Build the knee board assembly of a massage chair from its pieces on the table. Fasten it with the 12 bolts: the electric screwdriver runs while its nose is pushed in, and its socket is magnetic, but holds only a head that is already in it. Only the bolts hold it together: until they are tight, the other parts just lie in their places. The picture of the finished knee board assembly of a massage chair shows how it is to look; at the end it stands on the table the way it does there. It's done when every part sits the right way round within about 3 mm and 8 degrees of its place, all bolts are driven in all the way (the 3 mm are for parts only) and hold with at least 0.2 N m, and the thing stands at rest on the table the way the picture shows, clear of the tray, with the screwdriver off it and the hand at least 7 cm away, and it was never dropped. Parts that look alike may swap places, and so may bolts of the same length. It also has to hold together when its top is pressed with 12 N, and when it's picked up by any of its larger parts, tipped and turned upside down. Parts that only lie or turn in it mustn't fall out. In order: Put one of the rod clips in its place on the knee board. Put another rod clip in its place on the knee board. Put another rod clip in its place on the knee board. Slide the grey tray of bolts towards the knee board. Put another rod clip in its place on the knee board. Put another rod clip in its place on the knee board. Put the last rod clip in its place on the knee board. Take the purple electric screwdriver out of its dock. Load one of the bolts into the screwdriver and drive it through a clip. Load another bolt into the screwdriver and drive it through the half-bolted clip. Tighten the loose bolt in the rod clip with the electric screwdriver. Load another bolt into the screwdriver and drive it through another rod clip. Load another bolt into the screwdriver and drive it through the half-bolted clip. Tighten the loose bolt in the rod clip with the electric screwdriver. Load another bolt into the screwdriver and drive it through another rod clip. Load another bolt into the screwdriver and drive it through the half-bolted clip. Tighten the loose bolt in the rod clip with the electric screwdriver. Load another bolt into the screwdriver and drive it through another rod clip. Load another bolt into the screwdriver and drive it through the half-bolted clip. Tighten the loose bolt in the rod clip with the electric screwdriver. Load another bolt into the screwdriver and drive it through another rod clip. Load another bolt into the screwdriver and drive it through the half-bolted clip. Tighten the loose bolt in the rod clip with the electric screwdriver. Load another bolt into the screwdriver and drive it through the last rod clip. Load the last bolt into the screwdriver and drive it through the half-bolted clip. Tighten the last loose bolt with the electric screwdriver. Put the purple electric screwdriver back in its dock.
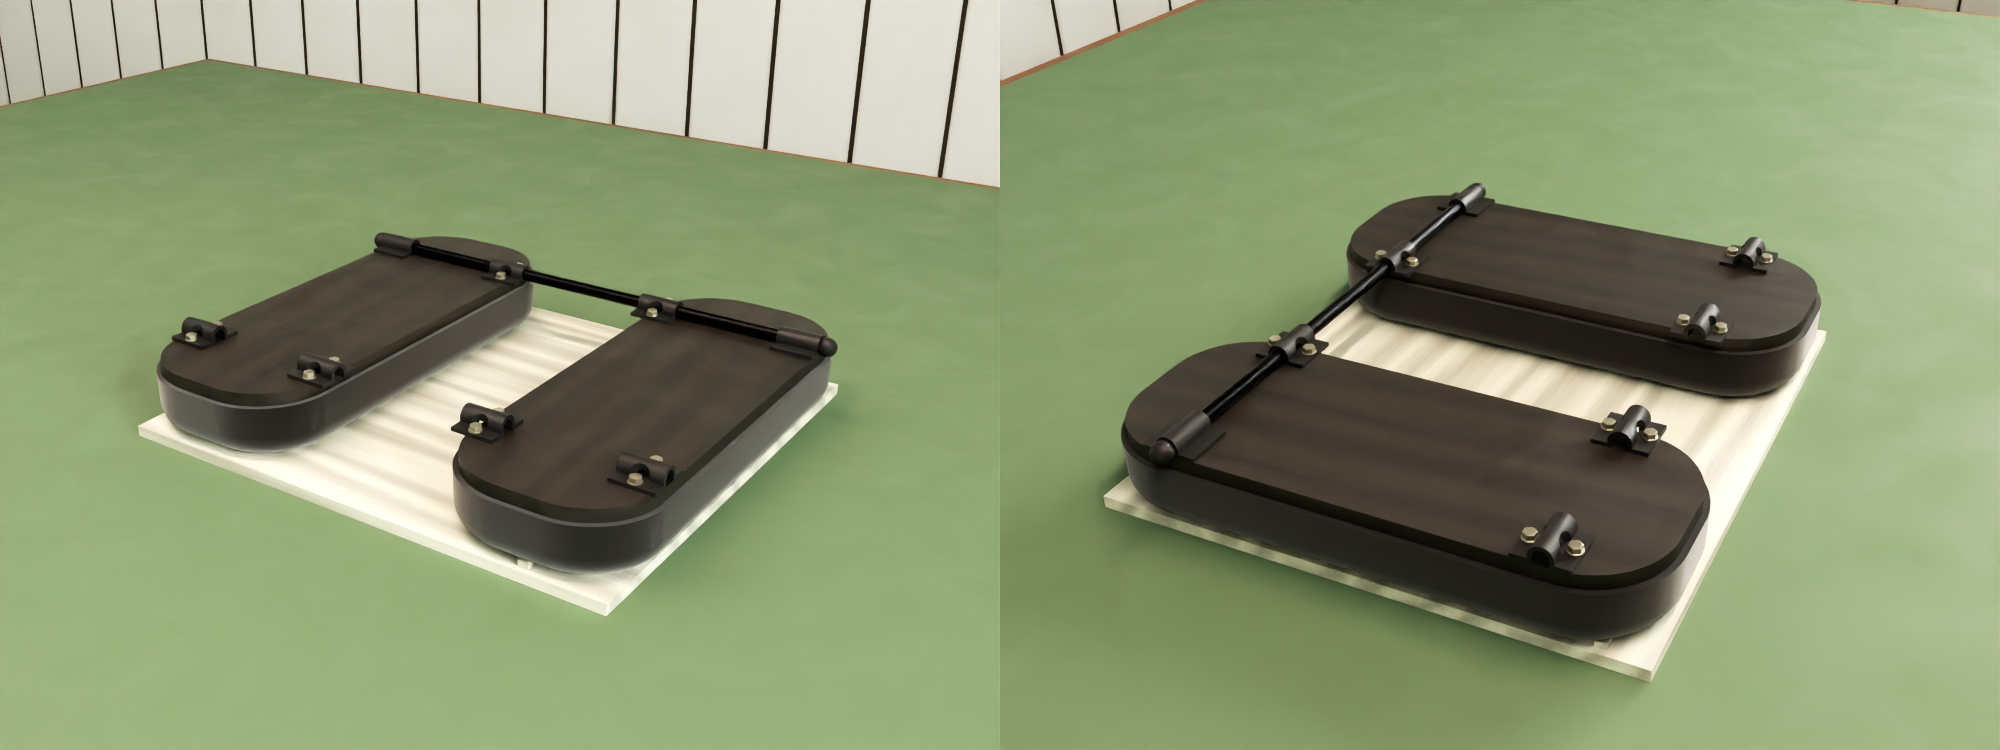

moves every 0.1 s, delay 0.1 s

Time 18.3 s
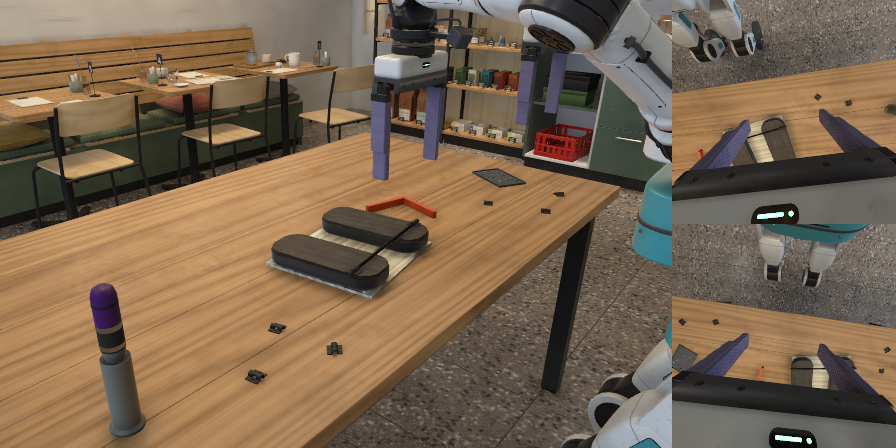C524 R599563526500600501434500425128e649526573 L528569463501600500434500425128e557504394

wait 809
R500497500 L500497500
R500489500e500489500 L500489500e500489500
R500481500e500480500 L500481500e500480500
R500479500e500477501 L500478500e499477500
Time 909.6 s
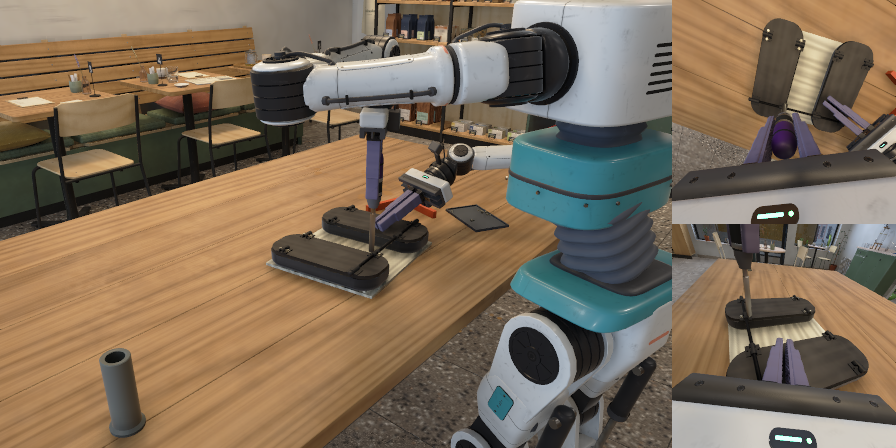C524 R522628538425544450444500583006e647588563 L517598508498600499516501599032e481535444

L500501499
L500501497
L500501497
L499501499
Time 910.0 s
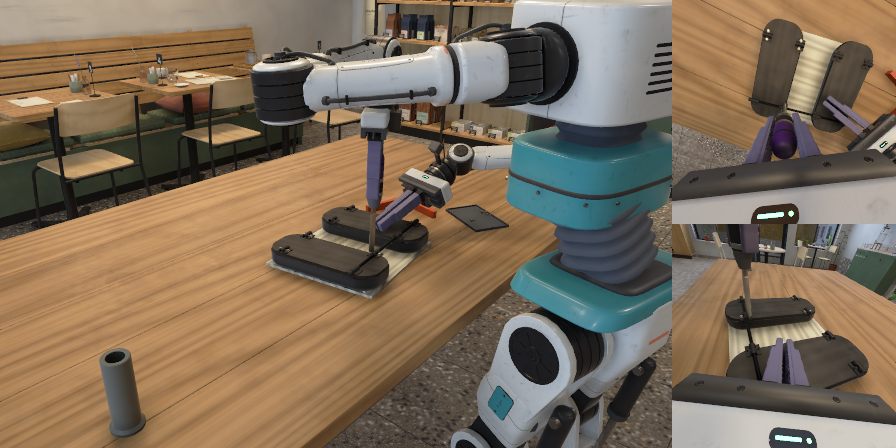C524 R522628538425544450444500583006e647588563 L517598508498600501516500599032e481535442

L498501500
L497501501
L497501501
L498501501
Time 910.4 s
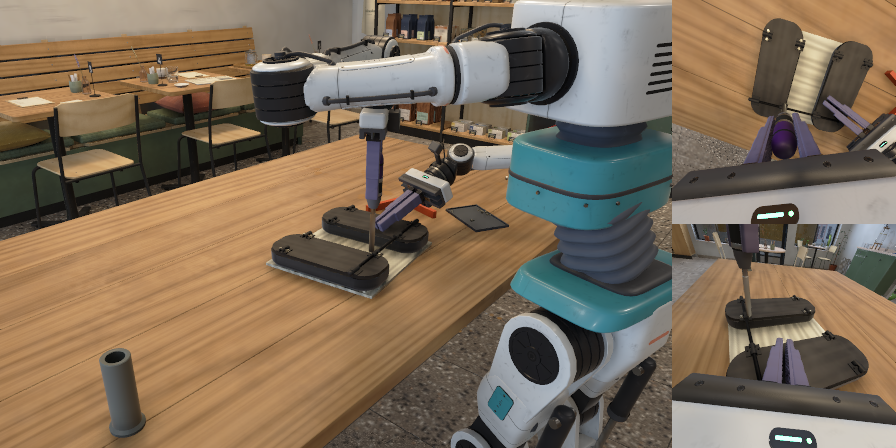C524 R522628538425544450444500583006e647588563 L517598508499600501516500599032e481535442

L500501502
L501501502
L501501502
L500501501
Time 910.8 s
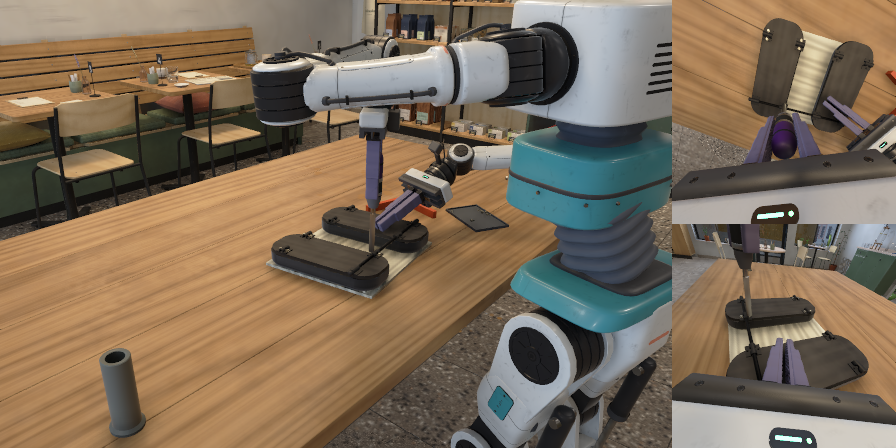C524 R522628538425544450444500583006e647588563 L517598508498600500516501599032e481535444

L499501500
hold
L499501500
hold
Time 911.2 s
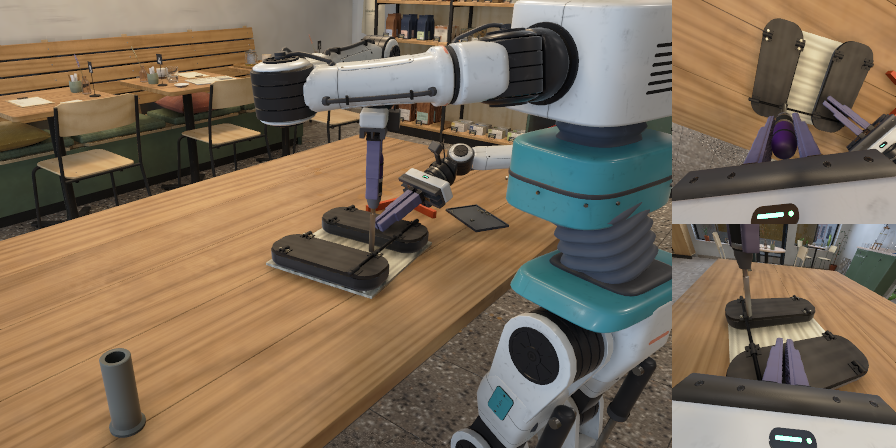C524 R522628538425544450444500583006e647588563 L517598508499600500516500599032e481535443

hold
hold
hold
hold
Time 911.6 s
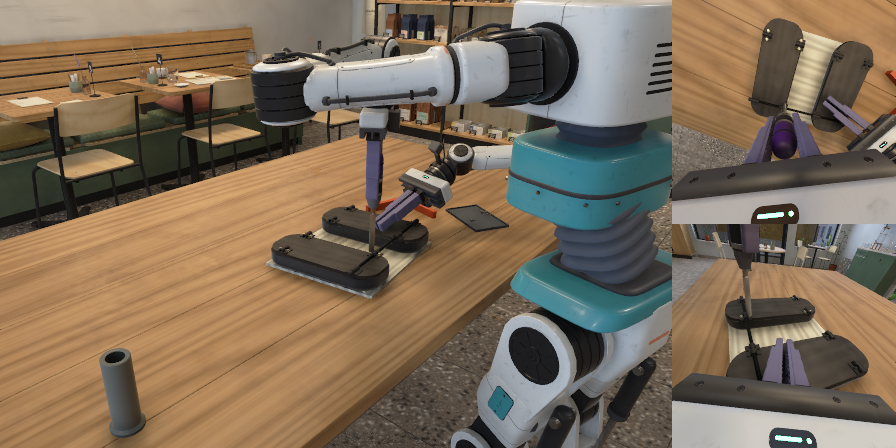C524 R522628538425544450444500583006e647588563 L517598508499600500516500599032e481535443

hold
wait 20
L500503500
L500504500
L500505500
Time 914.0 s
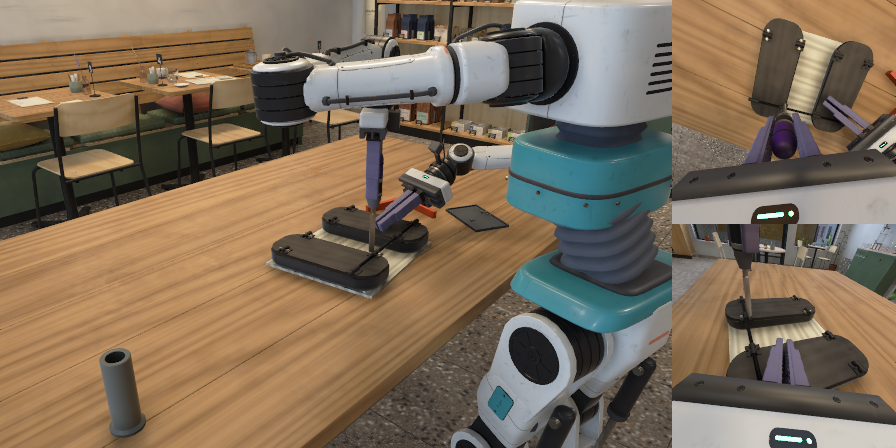C524 R522628538425544450444500583006e647588563 L517598508498600500516500599032e481535443

hold
L499504500
hold
hold
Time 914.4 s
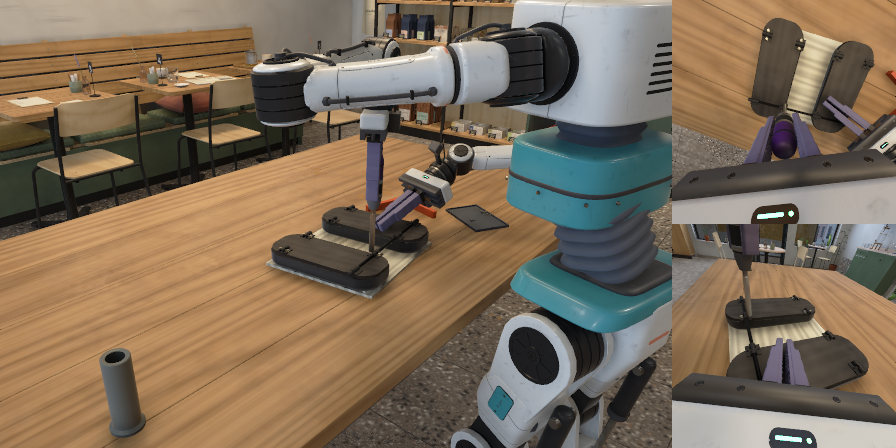C524 R522628538425544450444499583006e647588563 L517598508499600500516500599032e481535443

hold
L500503501
hold
hold
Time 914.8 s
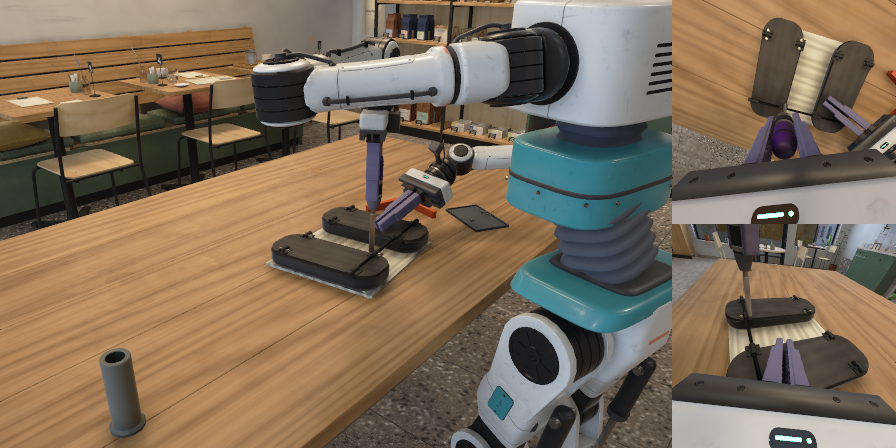C524 R522628538425544450444500583006e647588563 L517598508498600500516500599032e481535443

L499504501
L500504500
hold
hold
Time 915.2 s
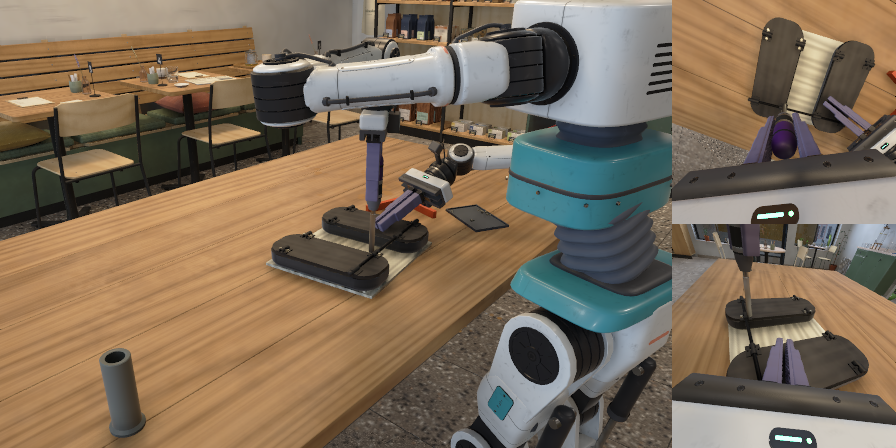C524 R522628538425544450444500583006e647588563 L517599508498600500516500599032e481536443

hold
L499504500
hold
hold
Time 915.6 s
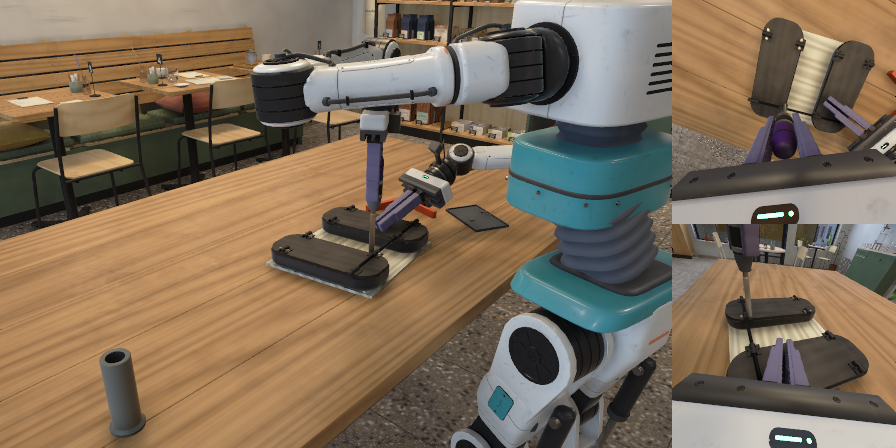C524 R522628538425544450444500583006e647588563 L517599508498600500516500599032e481536443

hold
hold
hold
L499504500
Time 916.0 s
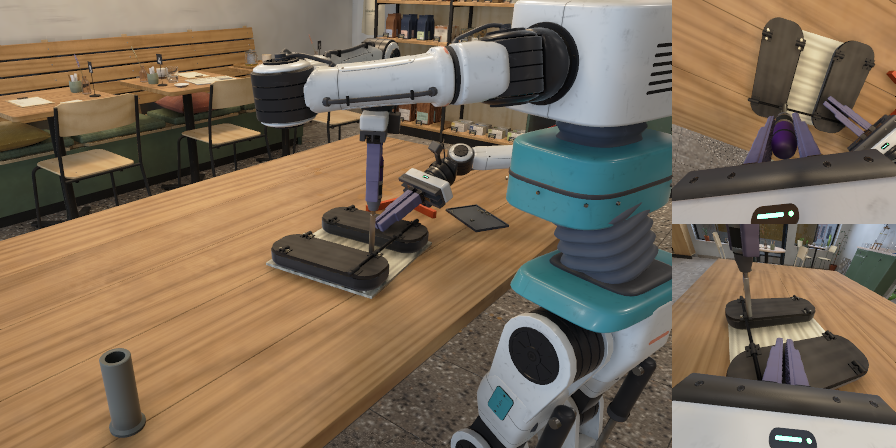C524 R522628538425544450444500583006e647588563 L517599508498600500516500599032e481536443

hold
hold
hold
L500504500
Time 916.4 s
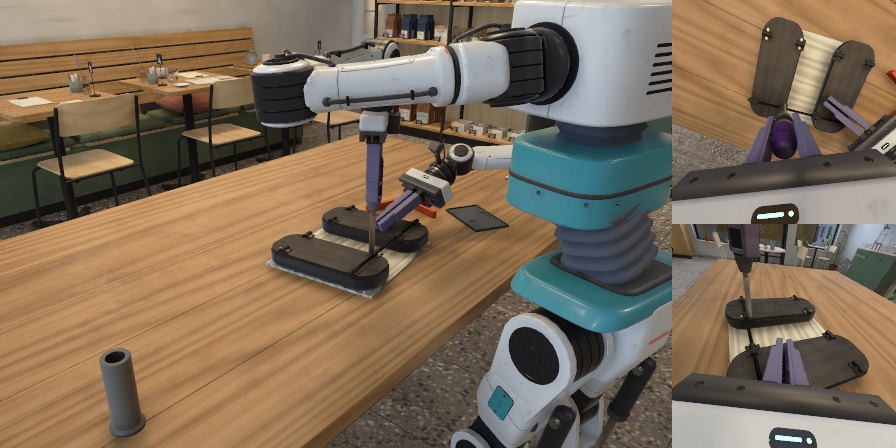C524 R523628538425544450444500583006e647588563 L517599508499600500516500599032e481536443

hold
hold
L499504500
hold
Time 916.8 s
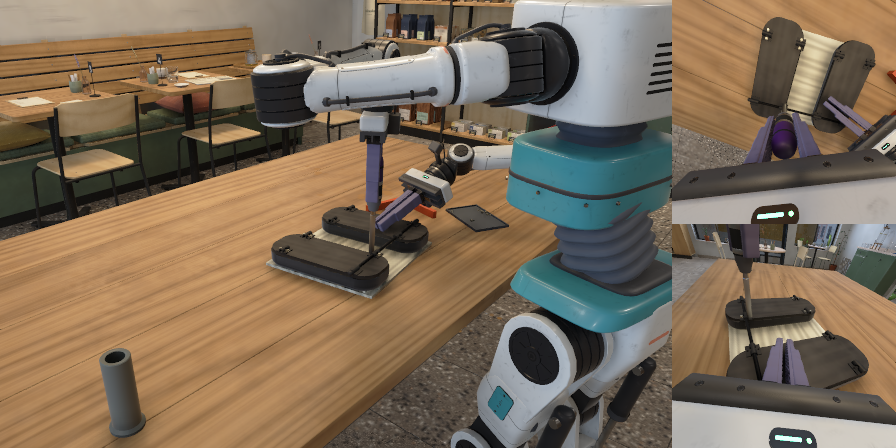C524 R522628538425544450444500583006e647588563 L517599508498600500516500599032e481536443

hold
hold
L500504500
hold
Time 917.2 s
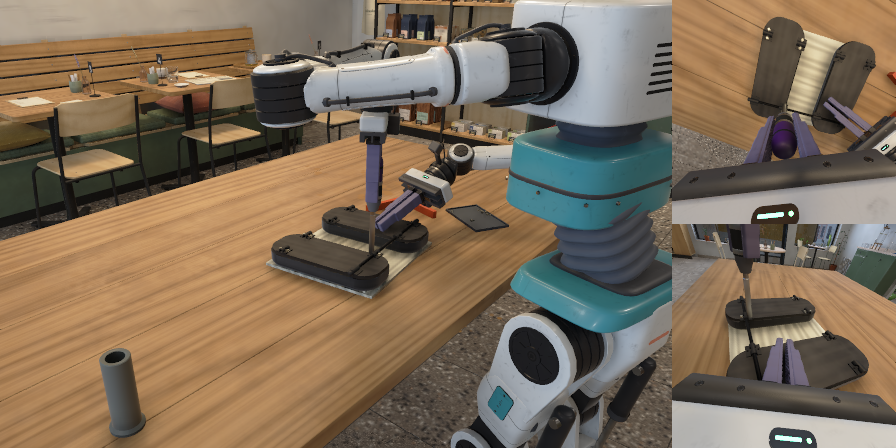C524 R522628538425544450444500583006e647588563 L517599508499600500515500599032e481536443

hold
hold
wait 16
L500497500
L500489500e499493500
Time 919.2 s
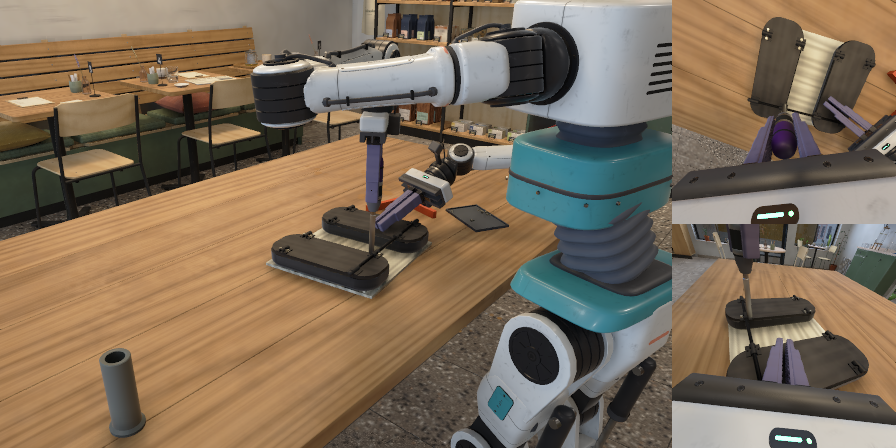C524 R522628538425544450444500583006e647588563 L517599508498600500516500599032e481536443

L506487497
L512487494
L514491494
L511494496
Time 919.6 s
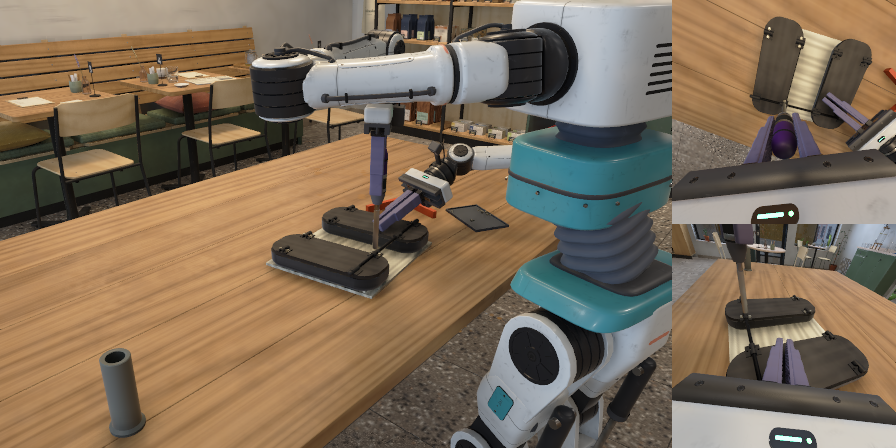C524 R522628538425544450444500583006e647588563 L520594506498600500516500599032e481533444

L506497498
hold
L500499500
hold
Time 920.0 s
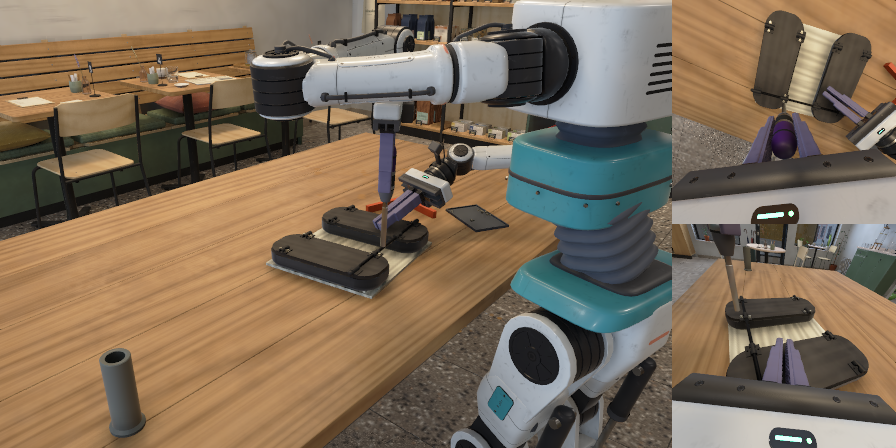C524 R522628538425544450444500583006e647588563 L523593505498600500516500599032e481533444

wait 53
L499500500500498500500
L499501501500491500500
L499501501500484500500
L498502501500479500500
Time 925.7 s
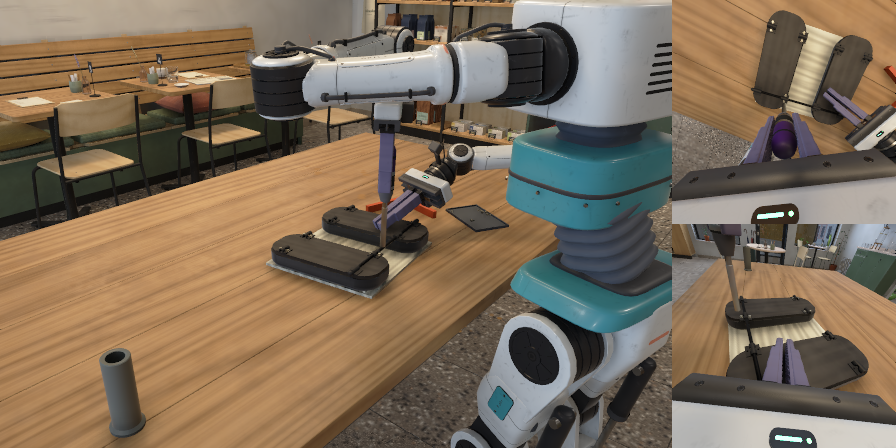C524 R522628538425544450444500583006e647588563 L523593505498600500507500600032e481533444

L497502501500477500500
L497502500500476500500
L498502500500478500500
L498503500500483500500
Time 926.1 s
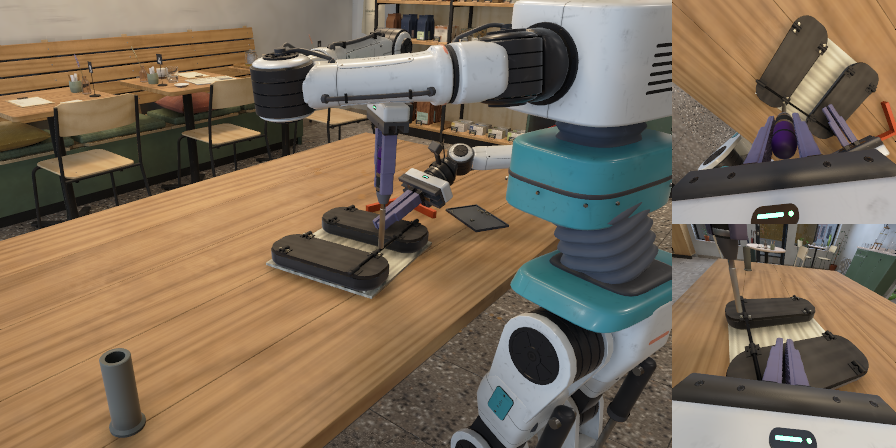C524 R522628538425544450444500583006e647588563 L522595505498600500473500596032e481534444

L499504500500489499500
L499504501500494499500
L499504501
L500504501
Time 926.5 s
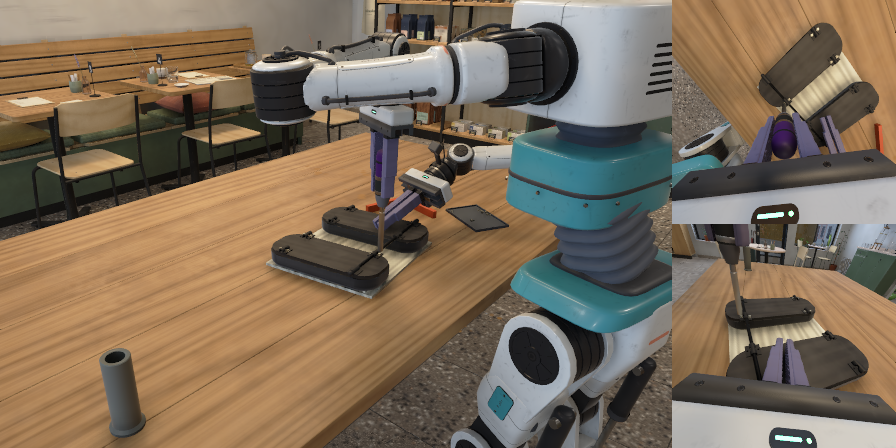C524 R522628538425544450444500583006e647588563 L521596506499600499459500591032e481535443

L500503500
L499501500
L498501500
L497501501
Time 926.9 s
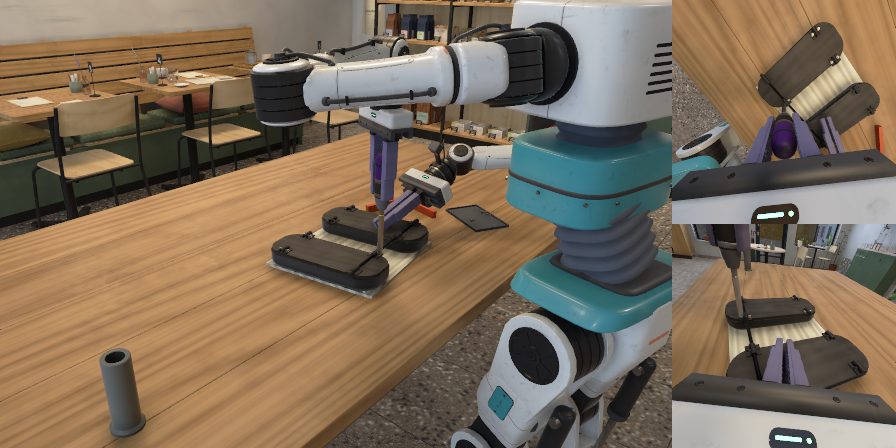C524 R522628538425544450444500583006e647588563 L521597506499600499459500591032e481535443

L497501501500499501500
L498501500500496501500
L499501499500492501500e500497499
Re500502502 L500501498501490501500
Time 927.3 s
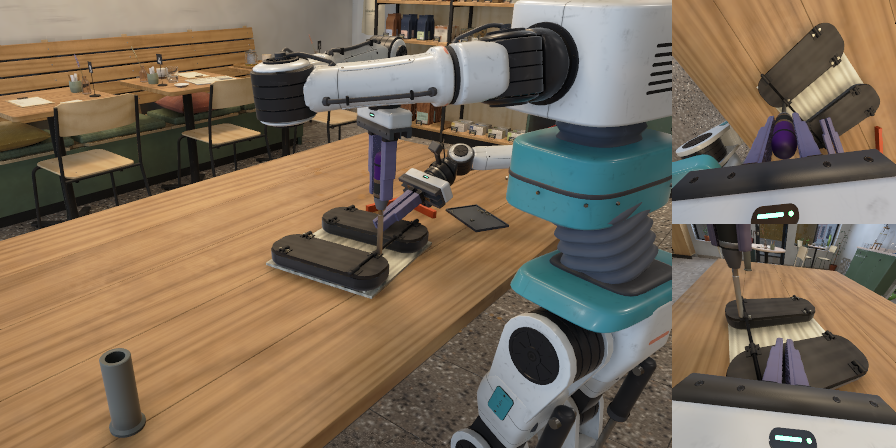C524 R522628538425544450444500583006e647588563 L521598506500600499455501589032e481535443

L501501499500491501500e499499500
L501500501500499501500
L500499502499508500500
L500499503499515500500
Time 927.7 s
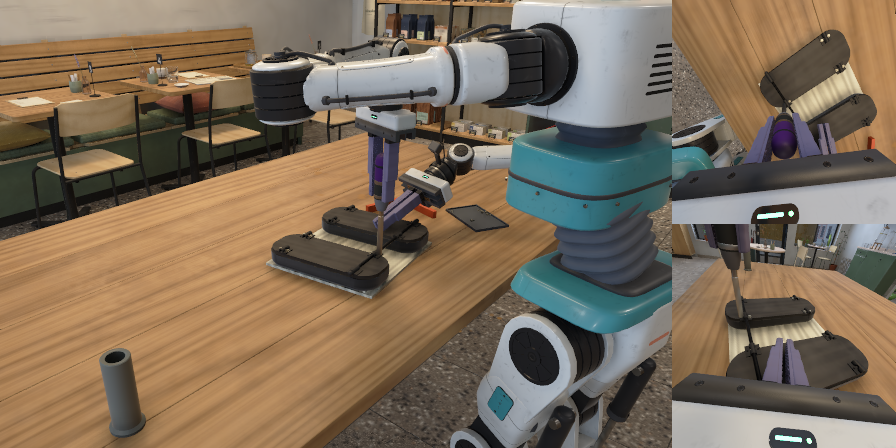C524 R522628539425544450444500583006e647588563 L521598505499600499450500586032e481535443

L500499503500517500500
L500499502501515500500
L499499500501510500500
L499499500501499500500
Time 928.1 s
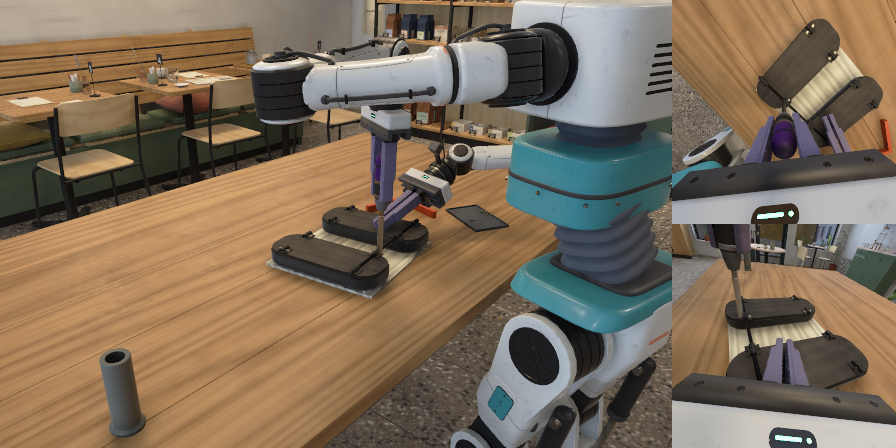C524 R522628539425544450444500583006e647588563 L521598506499600498470501595032e481535444

L499499500501490500500
L500499500501492500500
hold
hold
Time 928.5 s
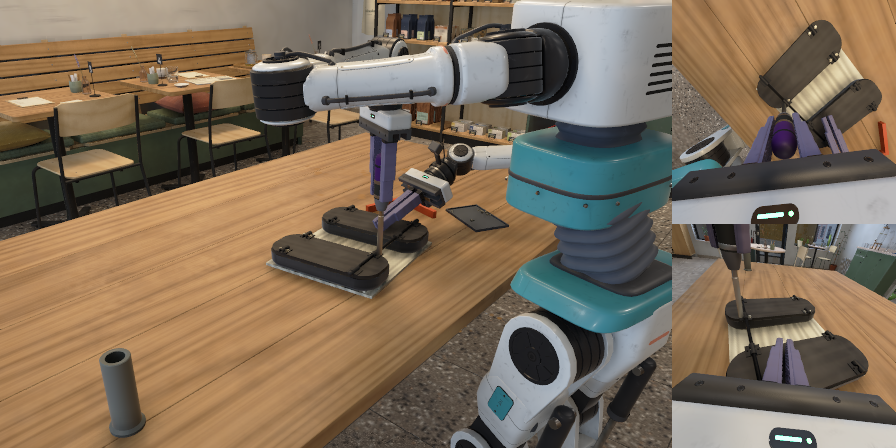C524 R522628538425544450444500583006e647588563 L521598506499600499463500593032e481535443

hold
hold
hold
hold
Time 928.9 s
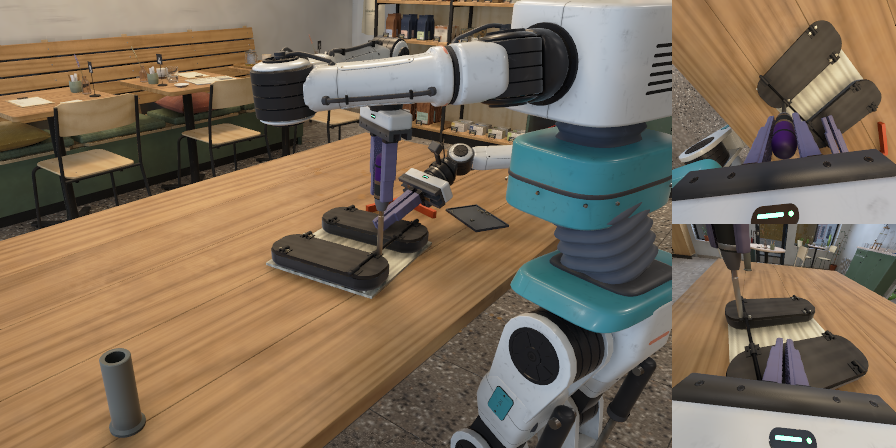C524 R522628538425544450444500583006e647588563 L521598506499600499463500593032e481535443

hold
hold
hold
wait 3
L500500500
